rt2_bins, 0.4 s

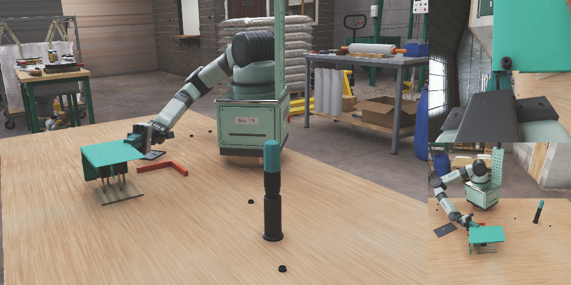R 337 271 125, -6 99 10, 10 11 -99, 9. Camera -294 1335 479, 30 -91 -29, -95 -30 -5

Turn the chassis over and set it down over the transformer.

0 127 129 124 129 128 128 255
